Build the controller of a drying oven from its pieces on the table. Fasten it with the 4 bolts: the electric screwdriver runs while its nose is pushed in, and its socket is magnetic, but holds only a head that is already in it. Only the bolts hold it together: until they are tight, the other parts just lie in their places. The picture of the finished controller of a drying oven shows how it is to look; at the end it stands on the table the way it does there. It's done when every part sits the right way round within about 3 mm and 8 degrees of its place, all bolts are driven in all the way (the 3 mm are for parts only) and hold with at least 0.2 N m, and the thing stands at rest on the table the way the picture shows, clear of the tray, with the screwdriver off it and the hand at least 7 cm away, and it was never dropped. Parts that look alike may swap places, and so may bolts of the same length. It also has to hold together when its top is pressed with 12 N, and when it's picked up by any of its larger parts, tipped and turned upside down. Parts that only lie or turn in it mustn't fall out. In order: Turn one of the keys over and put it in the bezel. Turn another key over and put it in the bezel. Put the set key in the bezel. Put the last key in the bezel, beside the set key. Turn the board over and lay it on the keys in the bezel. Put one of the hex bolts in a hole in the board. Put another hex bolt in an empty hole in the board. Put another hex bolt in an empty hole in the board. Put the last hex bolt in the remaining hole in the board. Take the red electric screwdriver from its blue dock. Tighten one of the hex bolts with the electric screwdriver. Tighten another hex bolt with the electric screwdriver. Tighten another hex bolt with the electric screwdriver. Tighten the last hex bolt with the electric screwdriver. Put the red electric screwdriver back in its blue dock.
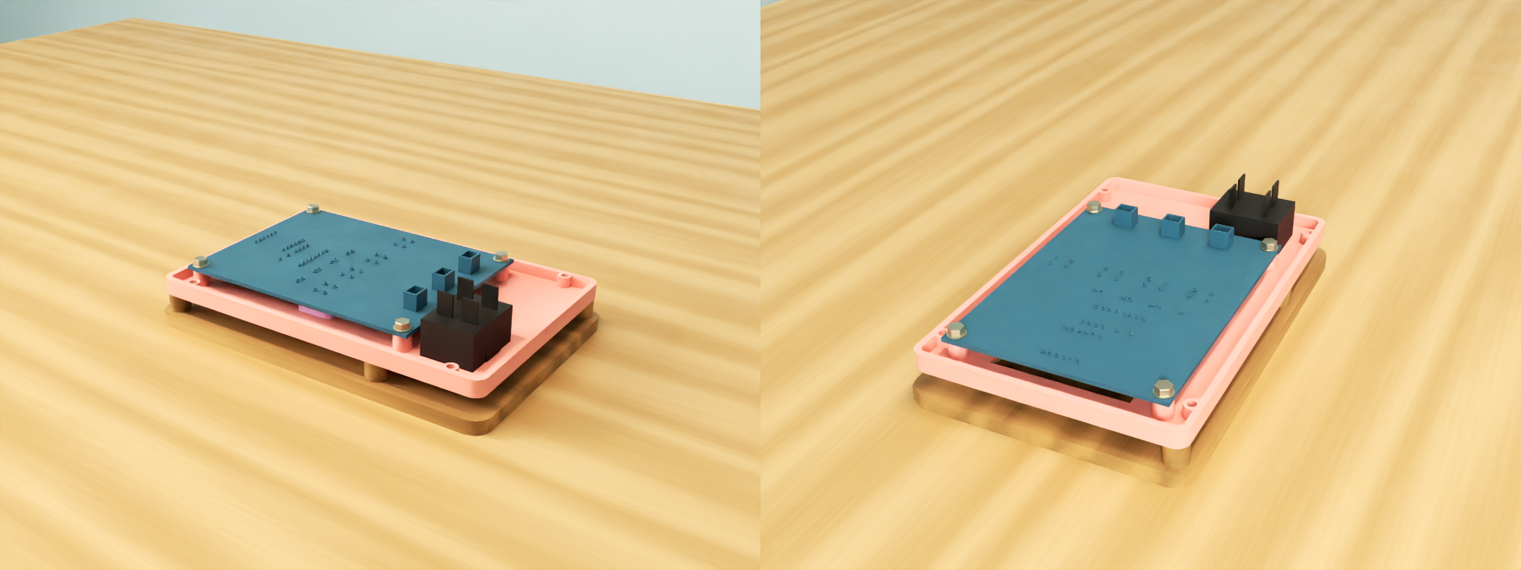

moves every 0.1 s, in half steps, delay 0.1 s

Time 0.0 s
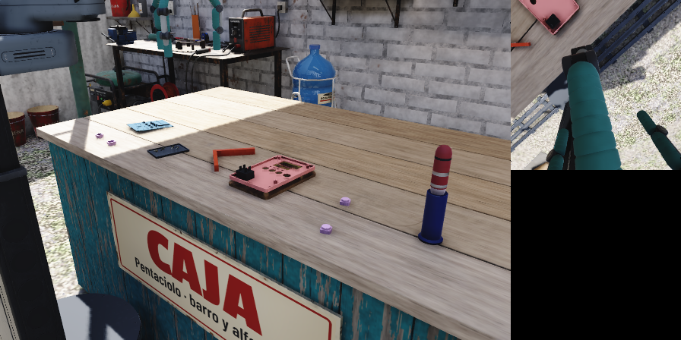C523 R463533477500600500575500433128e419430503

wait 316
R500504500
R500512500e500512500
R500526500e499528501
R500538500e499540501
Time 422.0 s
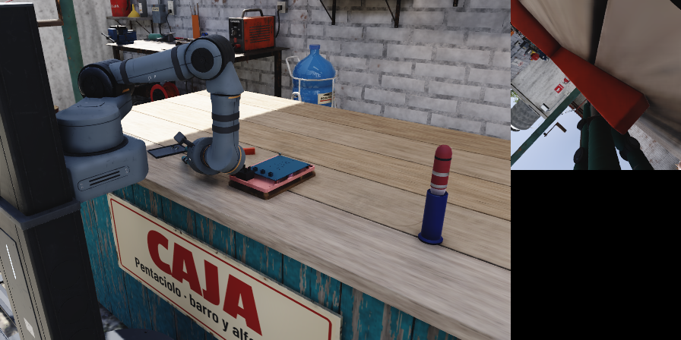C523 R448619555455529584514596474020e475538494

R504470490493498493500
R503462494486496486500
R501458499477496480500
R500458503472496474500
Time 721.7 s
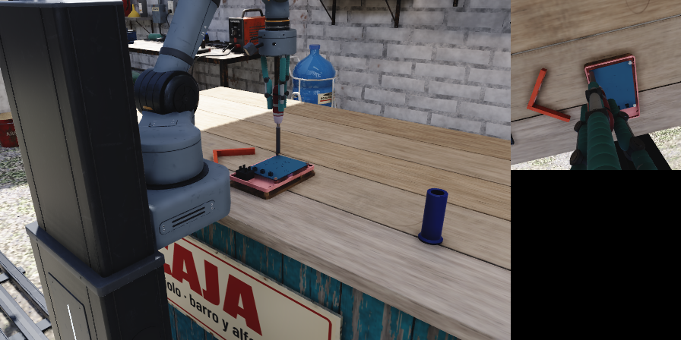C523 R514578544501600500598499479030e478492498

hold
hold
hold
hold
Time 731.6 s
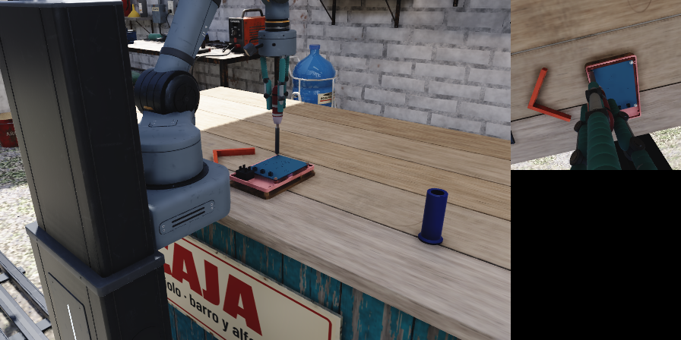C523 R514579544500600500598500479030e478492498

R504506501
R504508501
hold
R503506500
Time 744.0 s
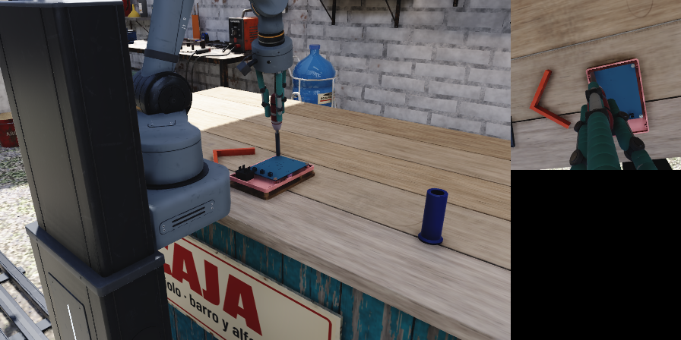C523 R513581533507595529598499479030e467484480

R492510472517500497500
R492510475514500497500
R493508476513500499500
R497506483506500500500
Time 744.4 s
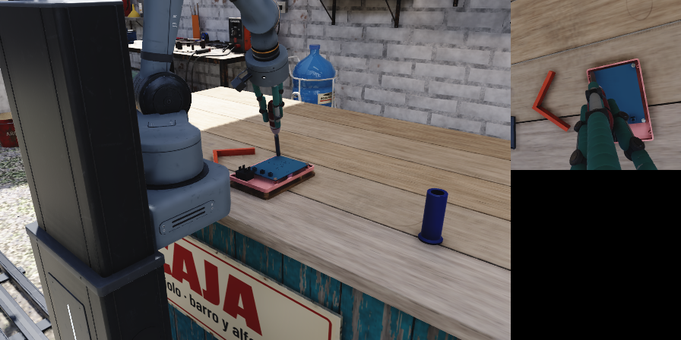C523 R511583527511589544598499479030e461482473

R500502492
R500498497
R500492503500500500500
R500490503503500500500
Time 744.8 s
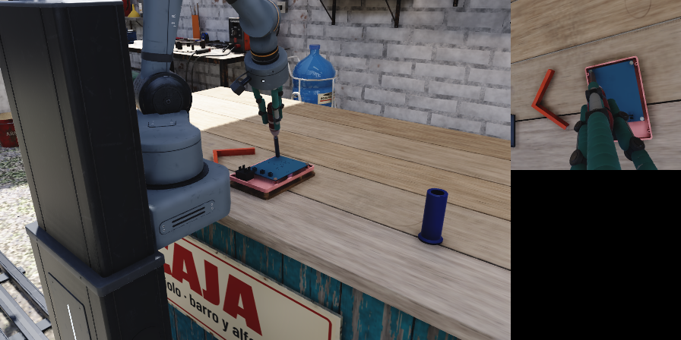C523 R511584526511588545598499479030e461482472

R499488501
R499492501503500500500
hold
hold
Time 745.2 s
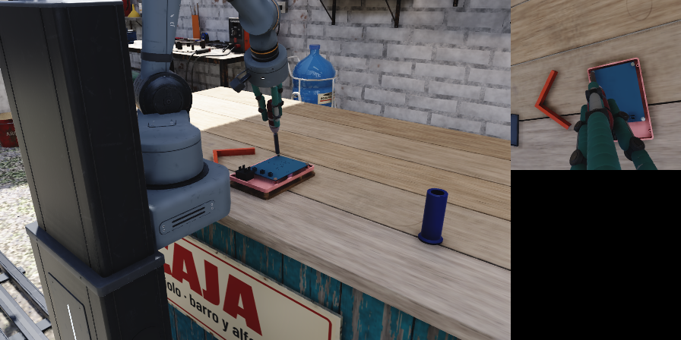C523 R511582526511588547598500479030e460482471

hold
R500498500501500499500
hold
hold
hold
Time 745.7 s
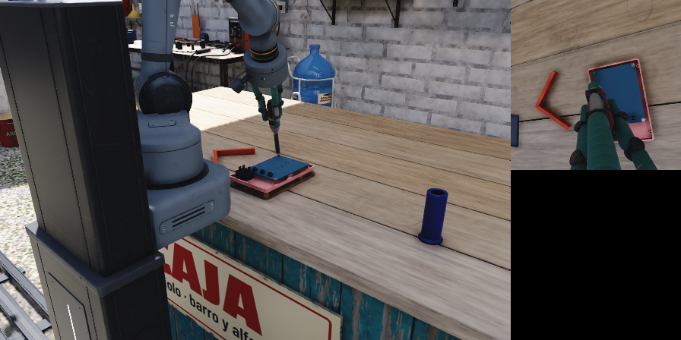C523 R511582526511587547598499479030e459482471

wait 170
R501496499
R500492497
R507486490
R518480482497500500500
R534476469494500503500
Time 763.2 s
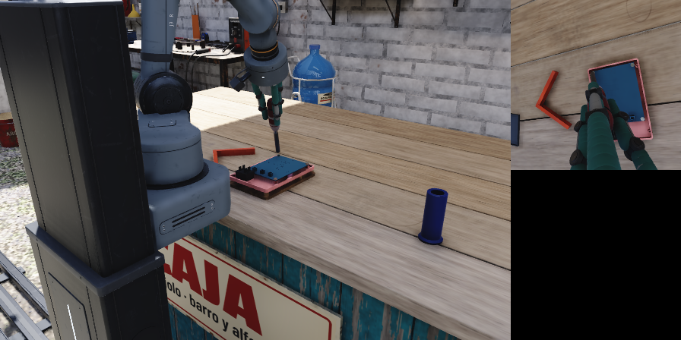C523 R511581526511587547598499479030e459482471

R548476458492500503500
R557480446490500501500
R560480438490500501500
R561480434490500501500
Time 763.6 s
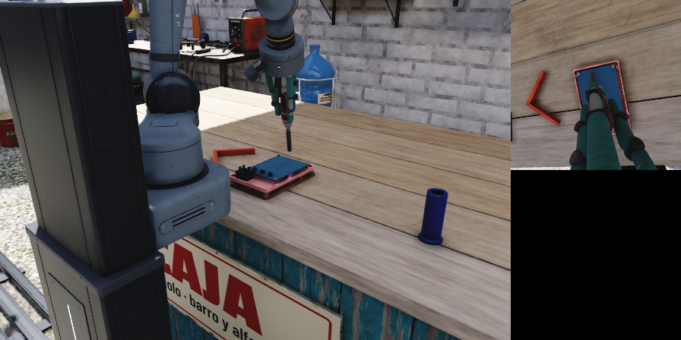C523 R521575516510590542598499479030e463482470

R561480434487500501500
R561480434487500501500
R564480434490500501500
R564480431490500501500
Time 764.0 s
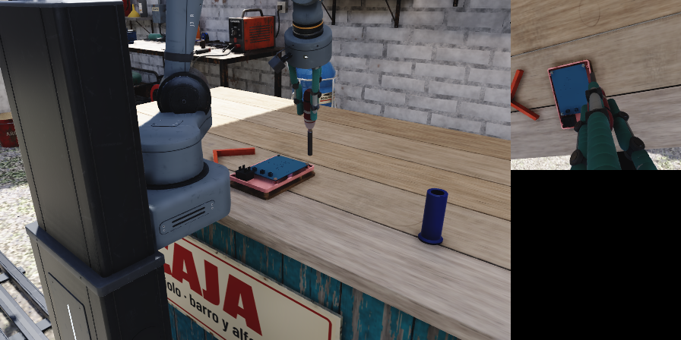C523 R534571502508594534598499479030e473482469

R562480429489500503500e554508494
R561476434487500501500
R561474439489500500500
R565476438489502500500
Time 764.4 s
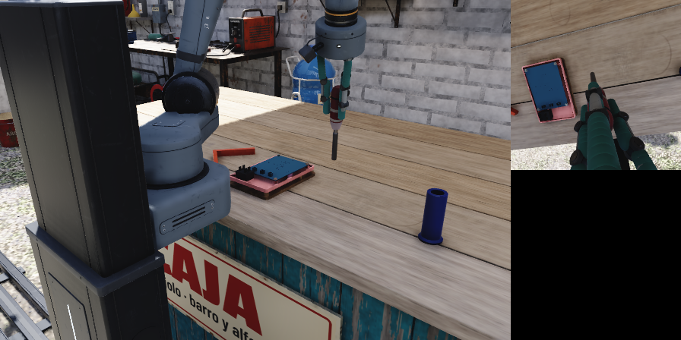C523 R547566487506596526598500479030e485483467

R564482434490500501500
R561480434490500501500
R562476435490500501500
R564478436489500500500
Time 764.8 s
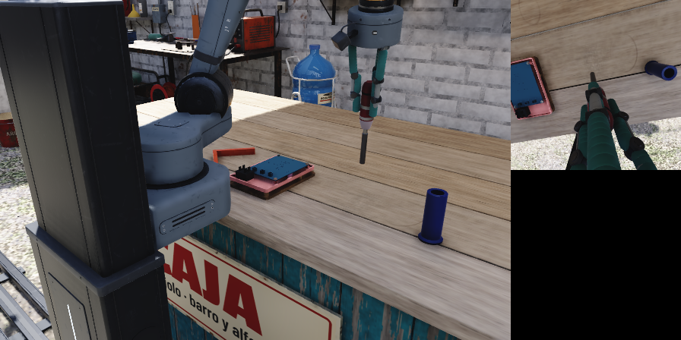C523 R561562472504598518598499479030e499485463

R564482436489500500500
R562482432490500501500
R561480431490500501500
R560484435490500501500
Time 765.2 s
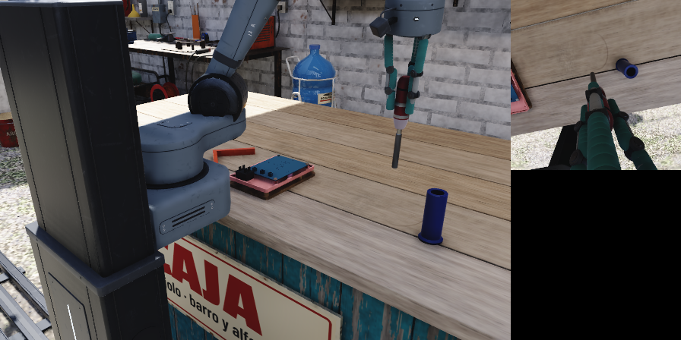C523 R573558460503599510598499479030e514489457

R557490441492500500500
R547500451492500500500
R534508463493500499500
R520512480
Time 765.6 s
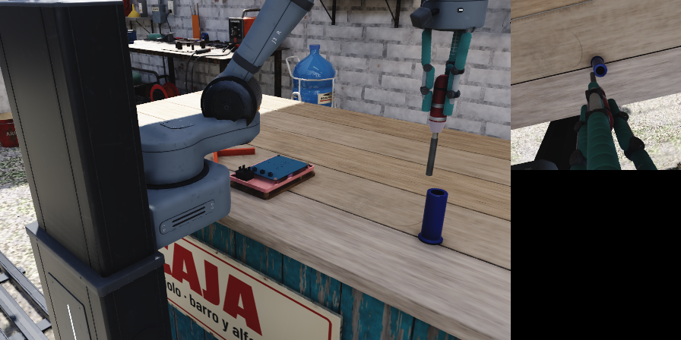C523 R587555445501600502598500479030e528493450

R507512493
R500510497
hold
hold
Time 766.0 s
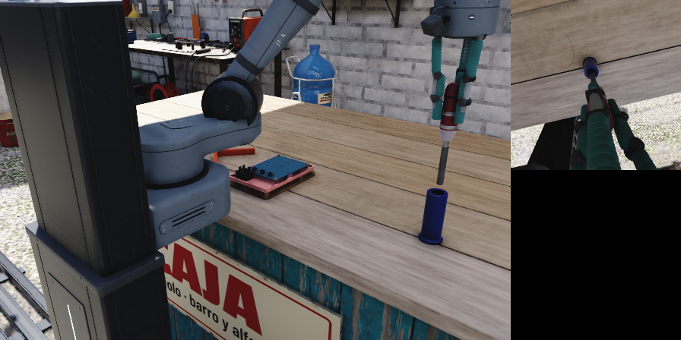C523 R589558442502600501598499480030e530494449

hold
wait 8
R500506500
R500516500
R499532499e500512508
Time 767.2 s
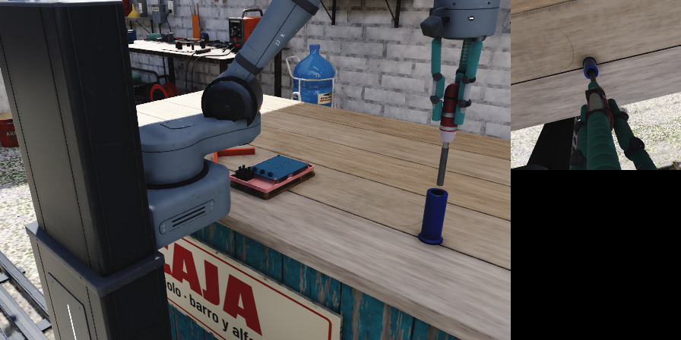C523 R589558442502600500598498479030e530494449

R499546499
R499552499500500500500
R499554499
R497550500
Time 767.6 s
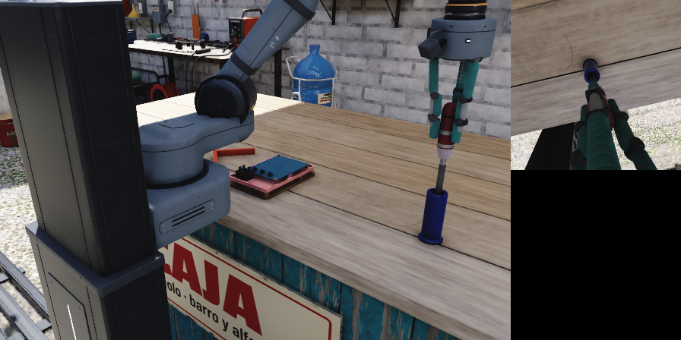C523 R589568442501600501598499479030e530497451

R499544501501500499500
R499540501
R497540500
R497530500
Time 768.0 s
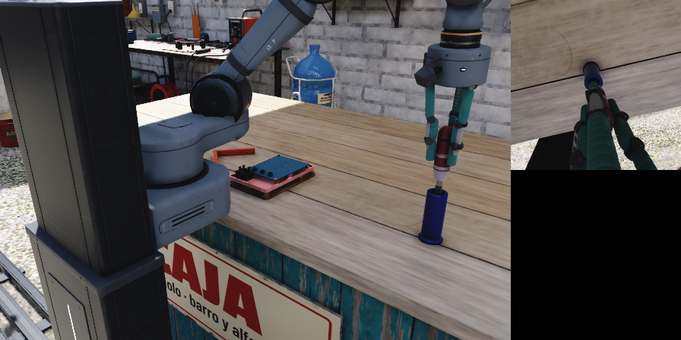C523 R589579442502600502598499479030e530499452

R499518501
R500508500
R500502500
hold
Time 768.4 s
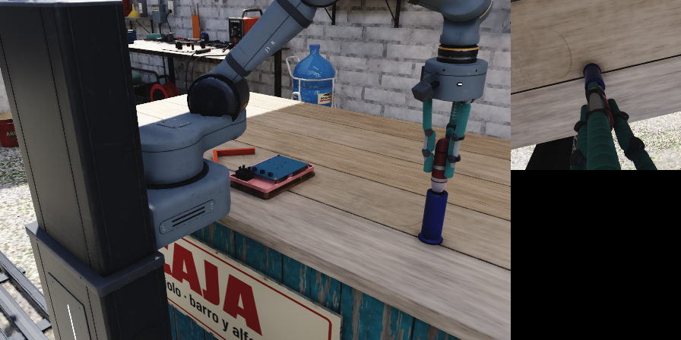C523 R589584442502600501598498479030e530501452

hold
hold
R500500500
R500504500
R500506500
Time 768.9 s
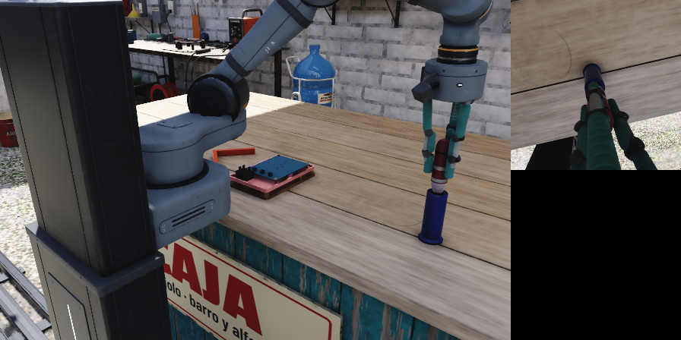C523 R589584442502600501598498479030e530501452

R499508499
R499510499
R501508499
R501504499
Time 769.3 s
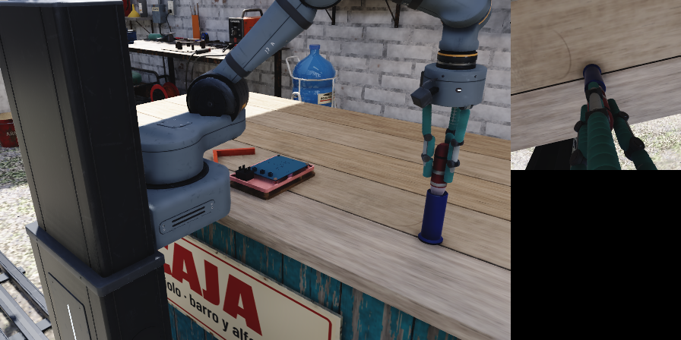C523 R589586442502600502598498479030e531501452

R500502500
hold
hold
hold
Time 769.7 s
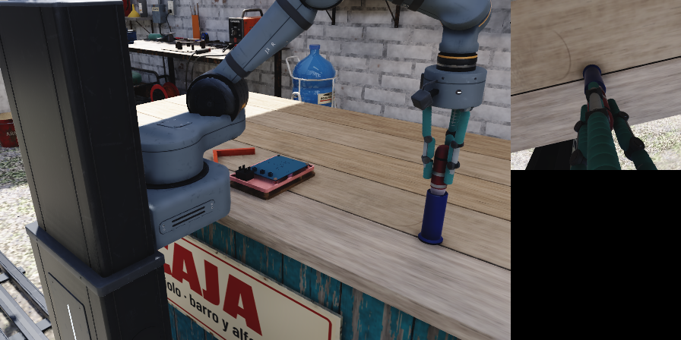C523 R589587442502600501598498479030e531501452

R500500500500500500516
hold
hold
R500500500
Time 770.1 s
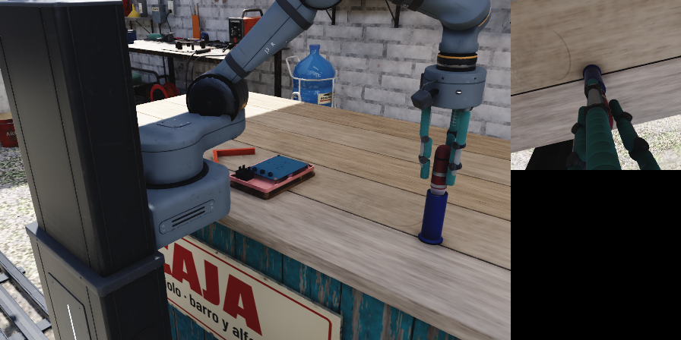C523 R589587442502600502598498479041e531501452

R500498500
R501490499
R501478499
R500462500
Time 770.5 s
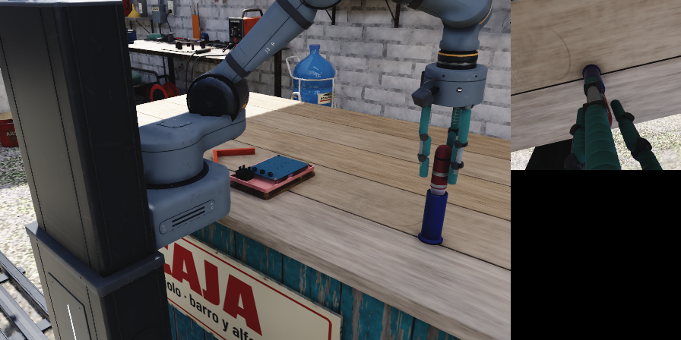C523 R589586442502600501598498479046e531501452

R499446501
R499434501
R500426500
R500422500
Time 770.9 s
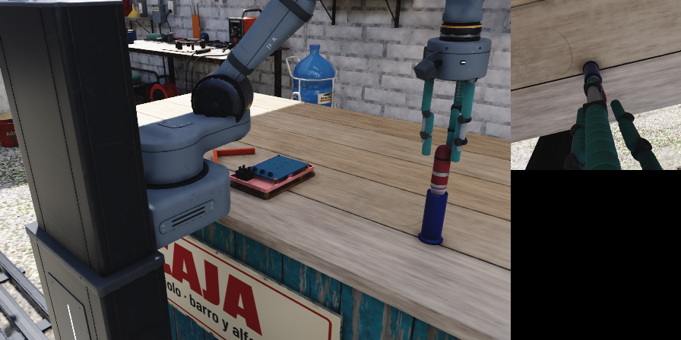C523 R589573442502600501598498479046e529498451

R499422501
R501430499
R503444497
R503462497
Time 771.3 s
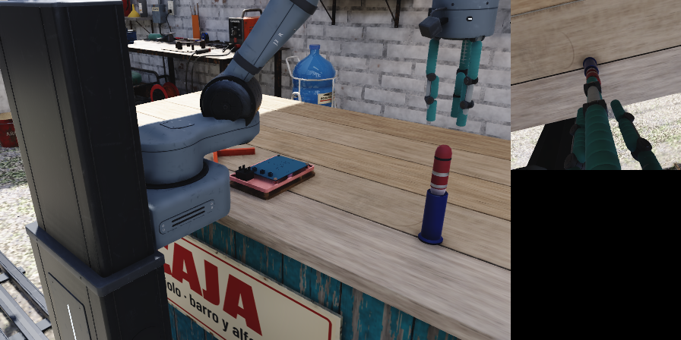C523 R589558442503600501598498479046e530494449

R501478501
R500490503
hold
hold
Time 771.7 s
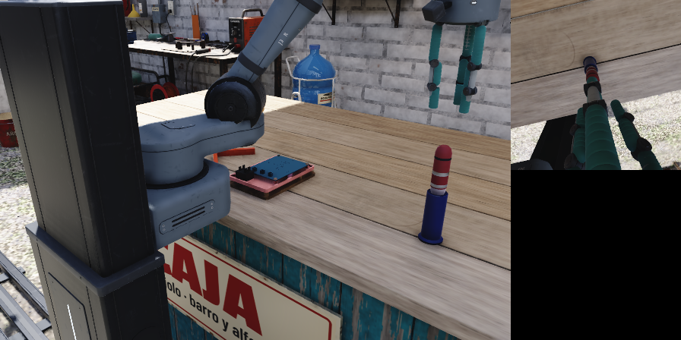C523 R589552442502600501598498479046e531494448

hold
hold
hold
hold
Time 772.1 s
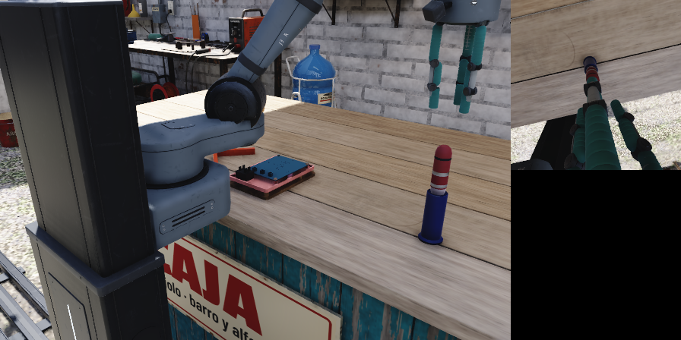C523 R589552442502600501598498479046e531494448

hold
hold
hold
hold
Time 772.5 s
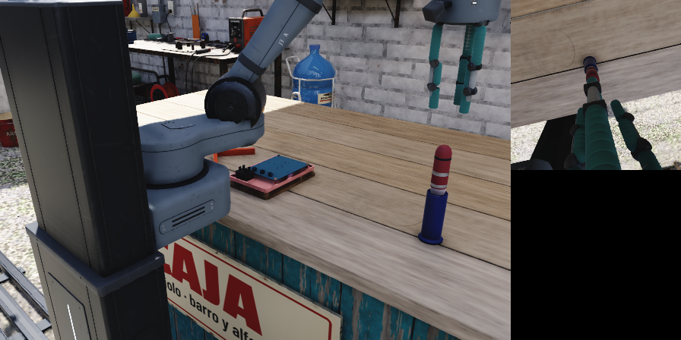C523 R589552442502600501598498479046e531494448

done
